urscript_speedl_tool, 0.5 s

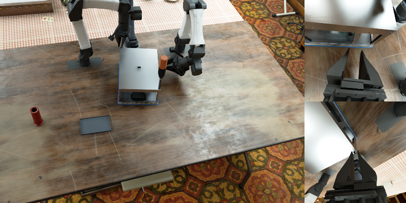R -73 1173 1332, 0 100 -1, -95 0 31, 14. L 182 1239 1266, -73 68 7, 10 0 100, 32. Camera 2071, 7 78 63, 100 -9 0

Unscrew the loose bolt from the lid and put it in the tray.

speedl(in_tool([-0.003, -0.003, 0.001, 0.01, -0.01, 1.57]), a=5) # right
rq_move(208) # right
speedl(in_tool([0.000, 0.000, 0.000, 0.00, 0.00, 0.00]), a=5) # left
rq_move(145) # left
